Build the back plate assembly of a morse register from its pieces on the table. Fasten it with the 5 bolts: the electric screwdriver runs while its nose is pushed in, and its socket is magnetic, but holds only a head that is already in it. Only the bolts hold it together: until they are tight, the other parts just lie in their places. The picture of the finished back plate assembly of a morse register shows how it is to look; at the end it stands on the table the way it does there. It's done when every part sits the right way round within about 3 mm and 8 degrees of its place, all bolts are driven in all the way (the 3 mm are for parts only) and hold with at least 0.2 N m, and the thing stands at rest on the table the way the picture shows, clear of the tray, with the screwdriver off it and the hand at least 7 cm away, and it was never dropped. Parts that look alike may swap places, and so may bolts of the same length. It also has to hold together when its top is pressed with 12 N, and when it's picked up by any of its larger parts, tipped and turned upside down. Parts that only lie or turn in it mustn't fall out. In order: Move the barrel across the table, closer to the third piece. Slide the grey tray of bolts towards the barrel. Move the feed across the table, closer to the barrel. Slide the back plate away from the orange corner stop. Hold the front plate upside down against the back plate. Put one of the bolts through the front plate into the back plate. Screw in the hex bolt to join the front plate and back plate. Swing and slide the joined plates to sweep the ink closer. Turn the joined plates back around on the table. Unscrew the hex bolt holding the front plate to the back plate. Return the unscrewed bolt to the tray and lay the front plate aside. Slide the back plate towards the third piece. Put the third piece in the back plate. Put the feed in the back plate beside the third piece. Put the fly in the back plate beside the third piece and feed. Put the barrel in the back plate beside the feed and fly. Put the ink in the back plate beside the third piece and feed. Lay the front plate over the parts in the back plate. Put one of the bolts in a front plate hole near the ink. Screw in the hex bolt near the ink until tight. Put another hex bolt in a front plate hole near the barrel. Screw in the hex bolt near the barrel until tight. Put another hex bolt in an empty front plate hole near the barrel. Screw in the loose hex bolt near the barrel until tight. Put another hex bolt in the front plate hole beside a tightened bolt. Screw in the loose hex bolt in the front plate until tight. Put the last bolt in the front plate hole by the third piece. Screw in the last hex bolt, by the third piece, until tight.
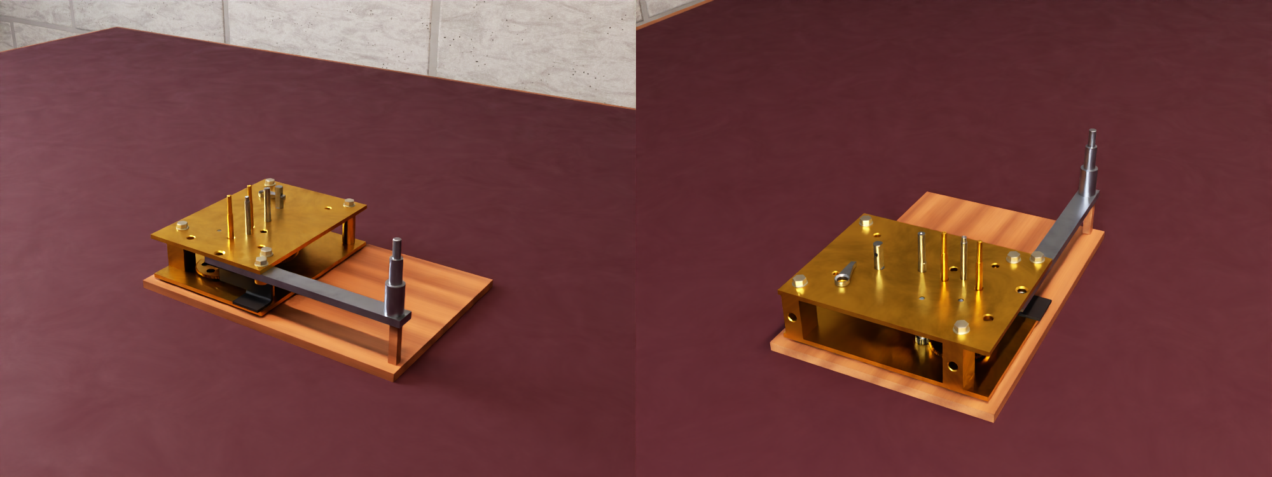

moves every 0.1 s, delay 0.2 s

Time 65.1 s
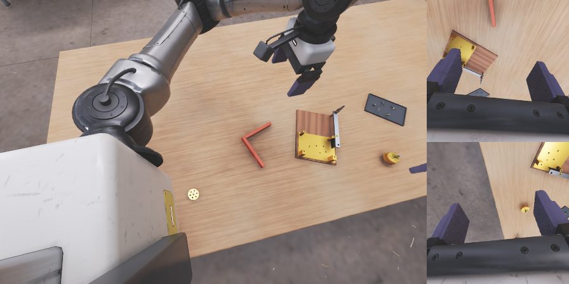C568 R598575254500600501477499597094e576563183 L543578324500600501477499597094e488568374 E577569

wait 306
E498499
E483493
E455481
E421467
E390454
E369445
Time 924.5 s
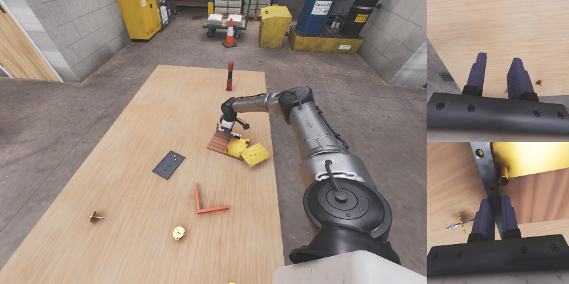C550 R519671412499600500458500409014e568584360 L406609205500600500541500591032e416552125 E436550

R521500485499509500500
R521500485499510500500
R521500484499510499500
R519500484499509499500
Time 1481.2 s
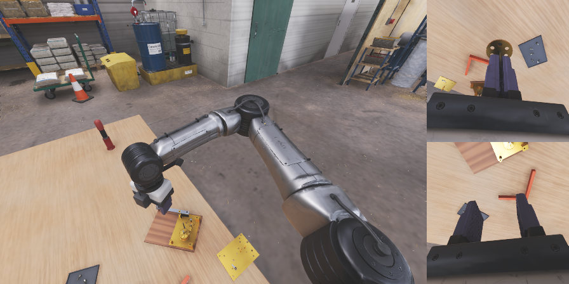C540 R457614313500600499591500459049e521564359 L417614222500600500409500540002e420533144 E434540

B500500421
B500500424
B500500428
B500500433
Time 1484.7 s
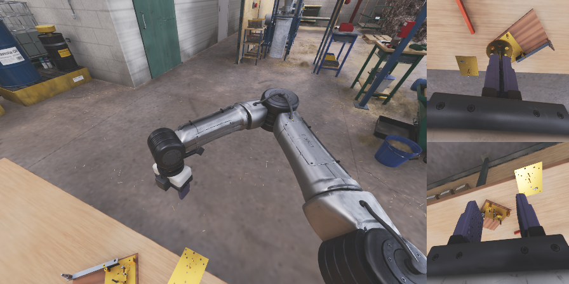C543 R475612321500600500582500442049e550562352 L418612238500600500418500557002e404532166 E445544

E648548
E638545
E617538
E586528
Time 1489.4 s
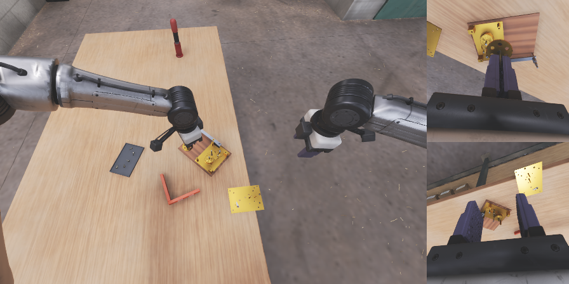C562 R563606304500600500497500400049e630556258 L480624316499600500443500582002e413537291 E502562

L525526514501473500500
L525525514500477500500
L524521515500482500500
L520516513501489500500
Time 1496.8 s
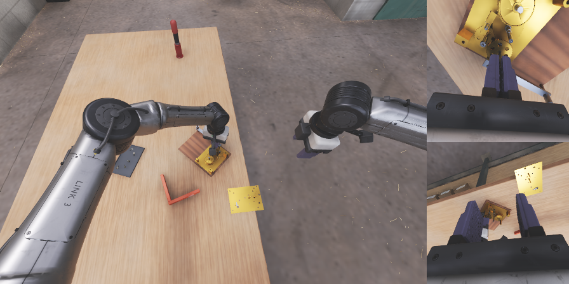C562 R563608304500600500497500400049e630557258 L501662333501599489405504530002e442574299 E502562

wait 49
R500503500 L500502500
R500505500 L500505500
R500505500 L500505500
hold
hold
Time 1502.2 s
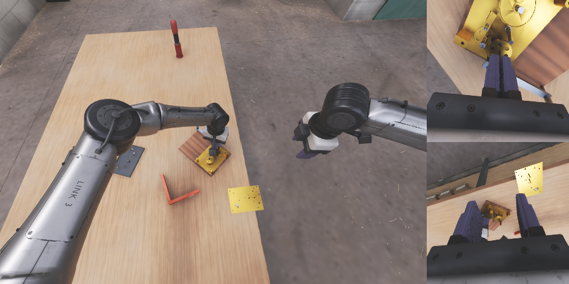C562 R563609304500600500497500400049e630557258 L501663333500599489405504530002e442575298 E502562

hold
hold
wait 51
L500500499502501499500
L500500498504502498500
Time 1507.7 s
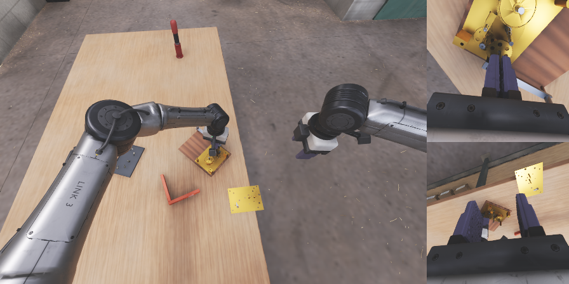C562 R563609304500600500497500400049e630557258 L501664333500599489405504530002e442576298 E502562

L500499498505502498500
L500500498504502499500
L500500499504502499500
L501500499503502500500
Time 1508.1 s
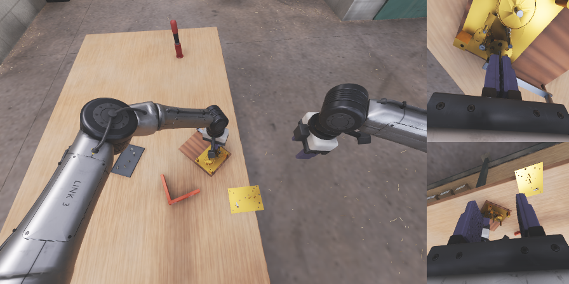C562 R563609304499600500497500400049e630557258 L501664333502600494406504533002e440574299 E502562

L501500499503502502500
L501500499502502503500e503500500
hold
hold
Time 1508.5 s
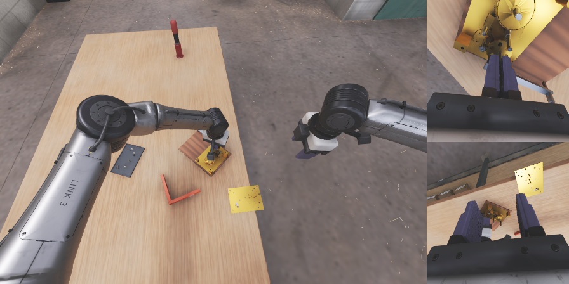C562 R563609304499600500497500400049e630557258 L501663332501600499407501536002e440572299 E502562

hold
hold
hold
hold
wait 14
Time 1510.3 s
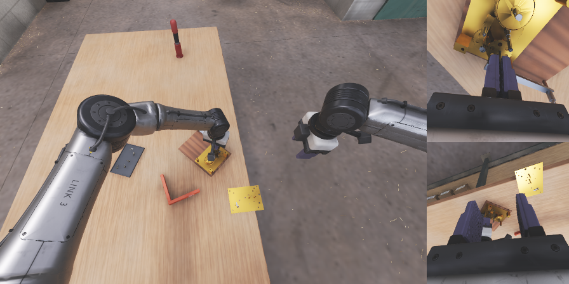C562 R563609304500600500497500400049e630557258 L501663332500600500407500537002e440572299 E502562

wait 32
L500500500501500500514
L500500500501500500507
hold
hold
hold
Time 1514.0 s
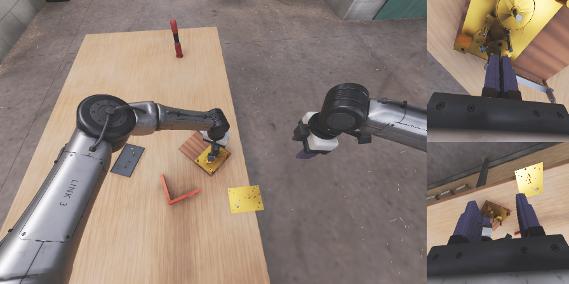C562 R563609304500600500497500400049e630557258 L501663332500600501407500537003e440572299 E502562

L500497500
L500493500
L500487500
L499482499
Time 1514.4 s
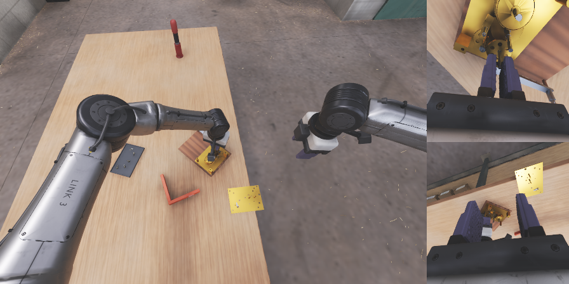C562 R563609304500600500497500400049e630557258 L501663332500600501407500537009e440572299 E502562

L498476496
L497474494
L498477494
L498483496
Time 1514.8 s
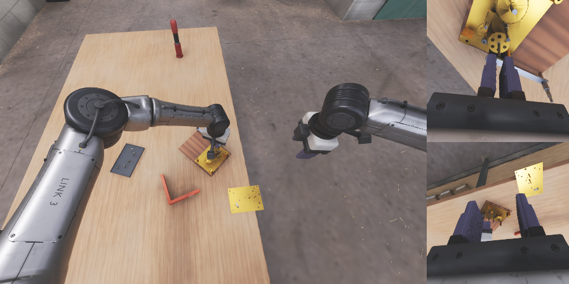C562 R563609304500600500497500400049e630557258 L501655331500600501407500537009e438566299 E502562

L499491497
hold
L500500500
hold
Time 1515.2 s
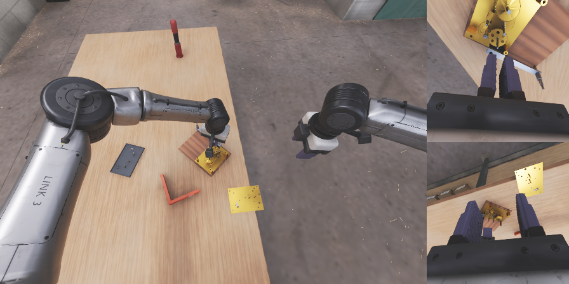C562 R563609304499600500497500400049e630557258 L500648329500600501407500537009e435561299 E502562

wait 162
R500500500500500500495
R499503499500497500500 L496497498
R496507498500493500500 L491492496e491490499
R492513496500487500505 L482487494
R489518495500481500500 L473482490
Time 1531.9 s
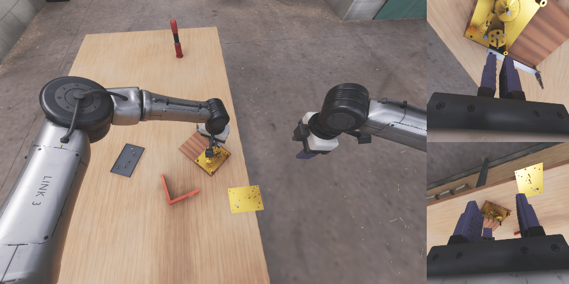C562 R563609304500600500498500400049e630557258 L499647329500600501407500537009e434561299 E502562

R487522494500476500500 L466477488e465477493
R485525494500474500500 L462474487499500500500
R484525494500473500500 L460472487
R485524494500473500500 L460472487e460476484
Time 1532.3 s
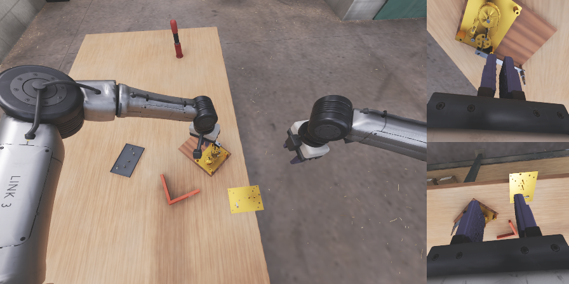C562 R559617302500600500524500403044e629561261 L489640325500600501407500537009e423553297 E502562

R485524494500473500500 L461473487
R486524493500473500500e490508511 L461474486
R485525492500473500500 L461475486
R485525493500473500500 L461476485499500501500
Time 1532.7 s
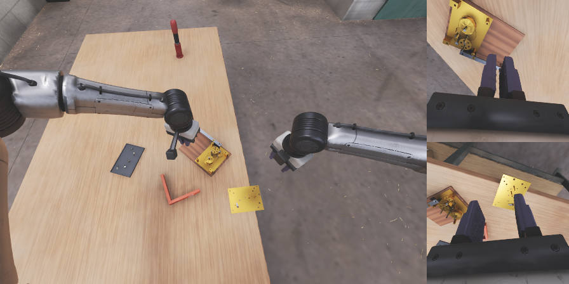C562 R552627299500600500561500421044e625566265 L472628319500600501407500537009e406543290 E502562

R485525493500473500500 L461475485e458495474
R486525493500473500500 L461474485
R486525493500473500500 L463476487
R486525493500473500500 L467480488
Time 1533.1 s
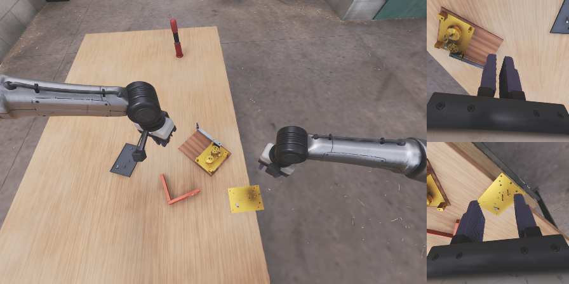C562 R546638296501600500587499451044e620570270 L455617313500600500407500537009e388538279 E502562

R487524494500474500500 L474484491
R487522494500476500500 L482488494
R490518494500481500500 L490493497
R493512497500487500500 L496497499
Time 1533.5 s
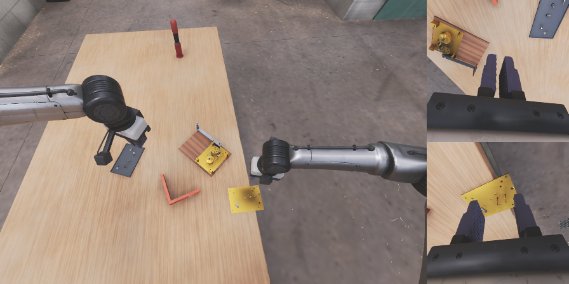C562 R540649293501600500599499489044e614575275 L441608308500600500407500537009e374537268 E502562

R497506498500493500500
R499502500
hold
R500500500
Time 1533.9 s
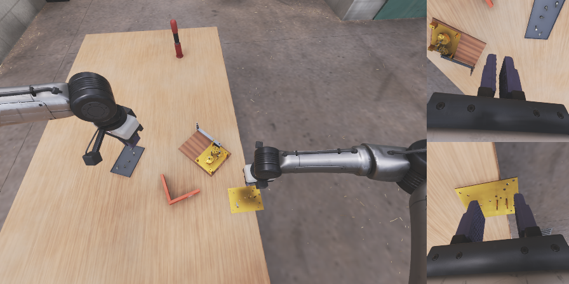C562 R536655292501600500599499511044e611578277 L439606307500600500407500537009e372537265 E502562

hold
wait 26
R500502498500499500490
R501507493
R502512487
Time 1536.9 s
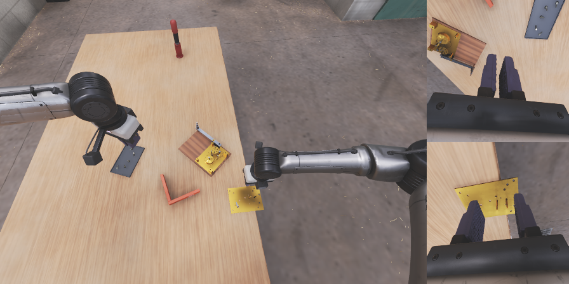C562 R536655292501600500599499511044e611578277 L439606307499600500407500537009e372537265 E502562

R502516482
R502518481
R502516485
R501514491
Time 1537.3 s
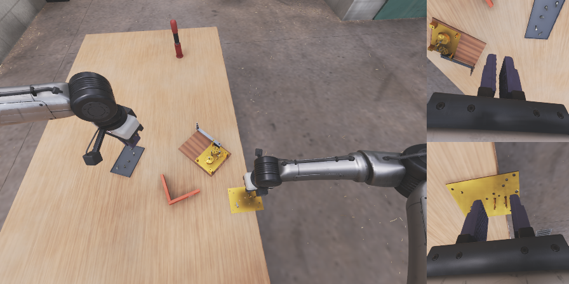C562 R537660286501600500599499511034e611582276 L439606307499600500407500537009e372537265 E502562

R500513496 L500500500
R499513498e497505501
R500512500
R501510500
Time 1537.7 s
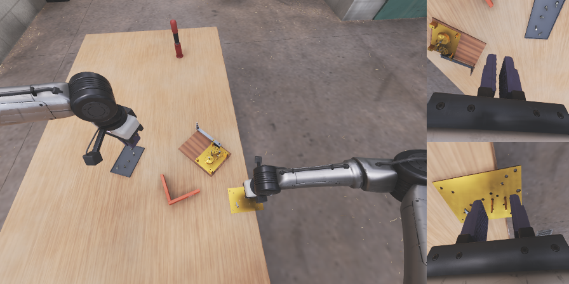C562 R537666282501600500599499511034e611586274 L439606307499600500407500537009e372537265 E502562

R500506500
hold
hold
R500499500500500501466
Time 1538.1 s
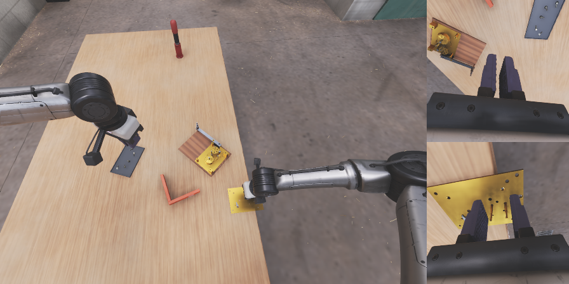C562 R537670282501600500599499511034e610588275 L439607307499600500407500537009e372537265 E502562

hold
hold
hold
hold
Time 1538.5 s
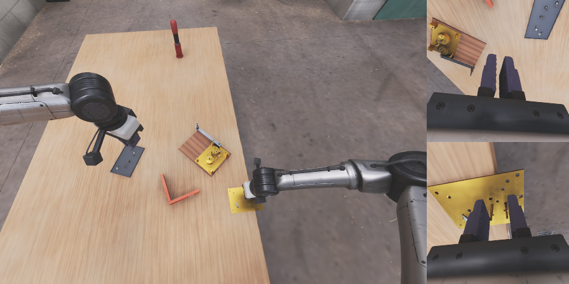C562 R537670282500600500599500511026e610588274 L439607307499600500407500537009e372537265 E502562

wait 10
R500496501
R501489501
R500477501
R500465501500500500500
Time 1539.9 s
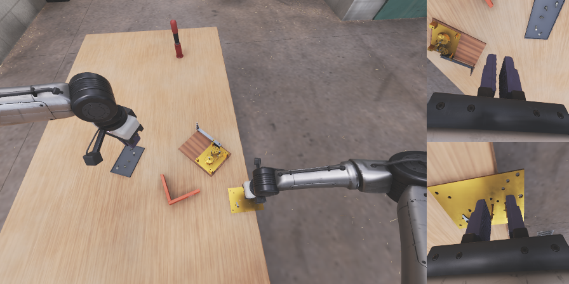C562 R538669282500600500599500511025e611588275 L439607307499600500407500537009e372537265 E502562

R500459501
R500460500
R500466500
R500476500
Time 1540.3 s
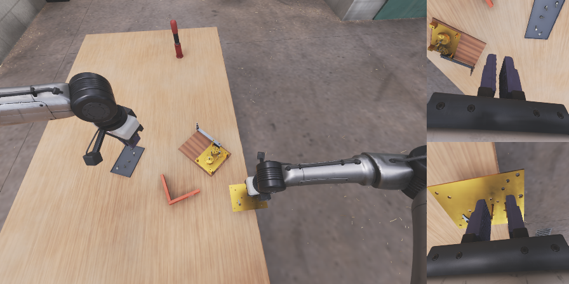C562 R538655282501600500599499511025e613581275 L439607307499600500407500537009e372537265 E502562

R500486500
R500494500
hold
hold
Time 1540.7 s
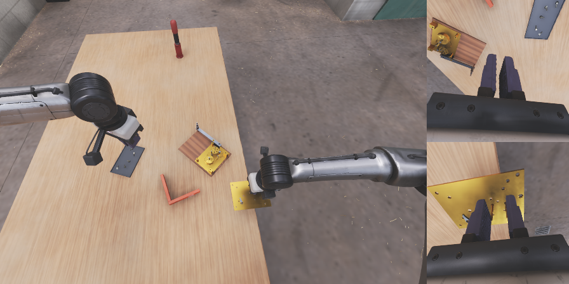C562 R538646282501600500599499511025e615574274 L439607307499600500407500537009e372537265 E502562

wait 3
B500500504
B500500515
B500500531
B500500546
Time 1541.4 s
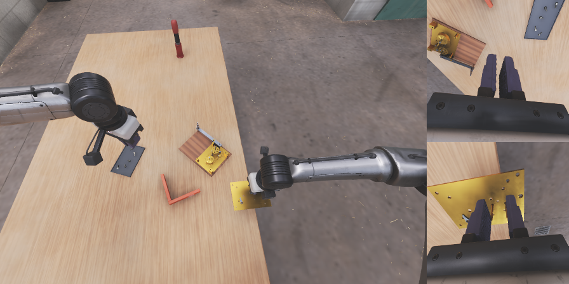C562 R538646282501600500599499511025e615574274 L439607307499600500407500537009e372537266 E502562

B500500558
B500500567
B500500570
B500500569
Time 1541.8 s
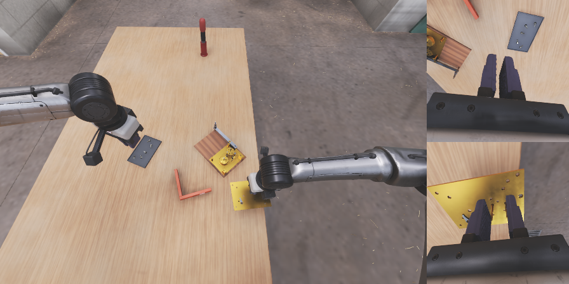C562 R538646282501600500599499511025e617574271 L439607307499600500407500537009e374537268 E502562

B500500564
B500500555
B500500541
B500500526
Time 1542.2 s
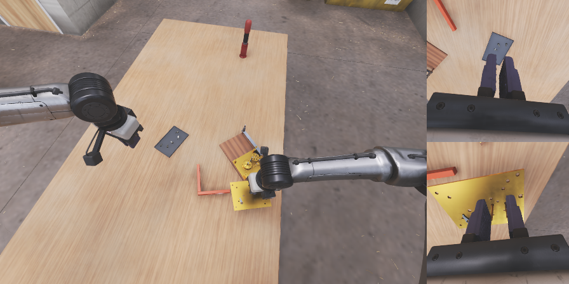C562 R538646282501600500599499511025e616574272 L439607307500600500407500537009e374537268 E502562

hold
hold
hold
hold
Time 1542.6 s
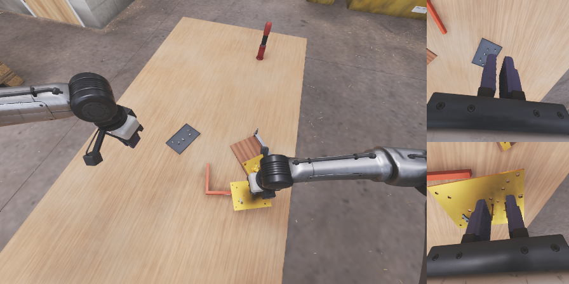C562 R538646282501600500599499511025e615574274 L439607307500600500407500537009e372537265 E502562

hold
hold
hold
hold
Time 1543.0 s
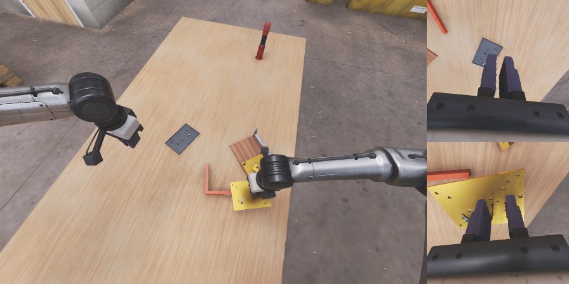C562 R538646282501600500599499511025e615574274 L439607307499600500407500537009e372537265 E502562

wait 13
R497499505500497500500
R493499512500493500500
R487499521500487501500
R482498529500482501500
R479499532500482500500
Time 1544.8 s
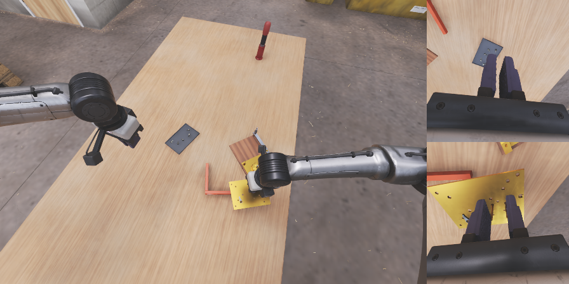C562 R536646285501600500599499516025e613574276 L439607307499600500407500537009e372537265 E502562

R479502531500485500500
R484506524500490501500
R490508515
R496506507
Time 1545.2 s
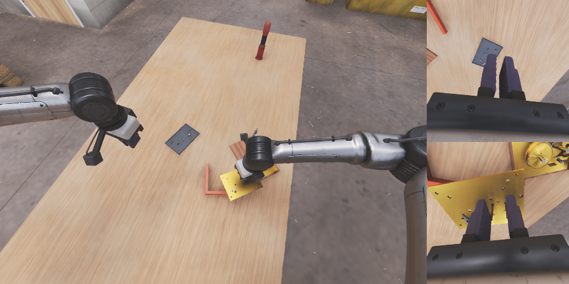C562 R528646297501600500592499540025e603573282 L439607307499600500407499537009e372537265 E502562

R499502503
R500500501500500500500
hold
hold
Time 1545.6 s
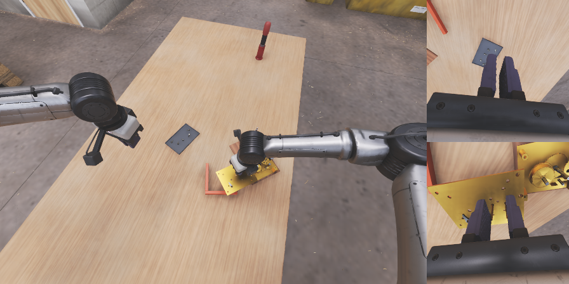C562 R525649302500600500590500543025e600575284 L439607307499600500407500537009e372537265 E502562

hold
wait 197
R505499503
R512500507
R520501511
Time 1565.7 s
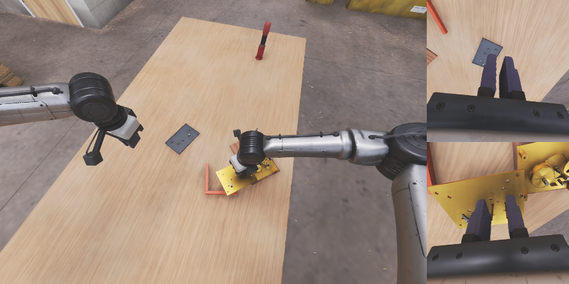C562 R525649302500600500590500544025e600575284 L439607307499600500407500537009e372537265 E502562

R525501514
R526501515
R526500515
R526500516500500499500e512494493
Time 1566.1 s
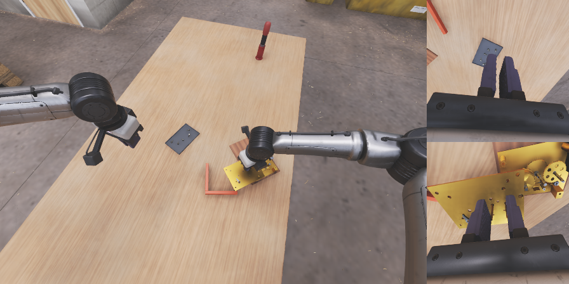C562 R534650307500600500590500543025e605575281 L439607307499600500407500537009e372537265 E502562

R525499516
R525499516
R525500515
R523501513
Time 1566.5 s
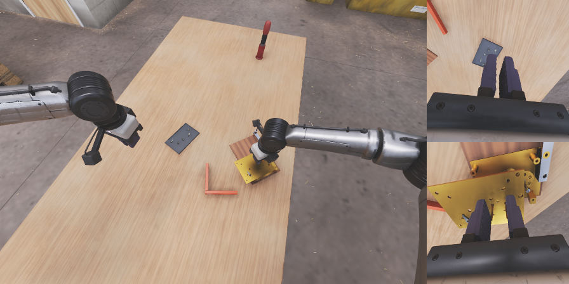C562 R545649313501600500590499544025e610572278 L439606307499600500407500537009e372537265 E502562

R519500510
R513499507
R506499503
hold
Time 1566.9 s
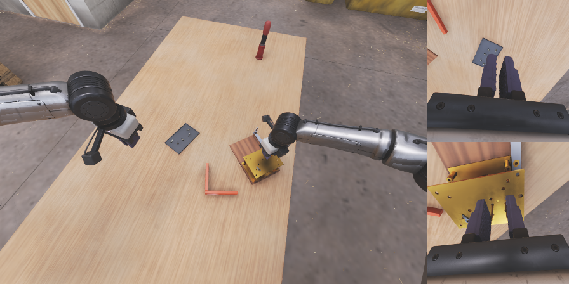C562 R554650318501600500590499543025e615572275 L439606307499600500407500537009e372537265 E502562

hold
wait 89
R500500500
R499502500
R499503499
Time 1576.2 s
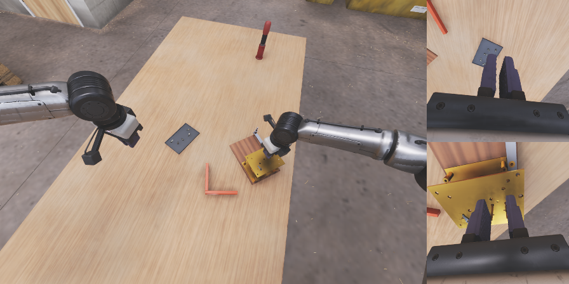C562 R555650319501600500590499544025e615572274 L439606307499600500407500537009e372537265 E502562

hold
hold
hold
hold
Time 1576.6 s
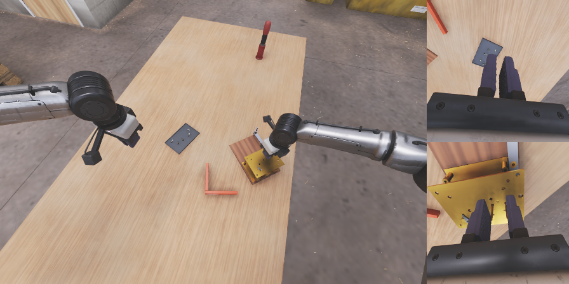C562 R555651318501600500590499543025e615573274 L439606307499600500407500537009e372537265 E502562

hold
hold
R500499501
hold
R499499501
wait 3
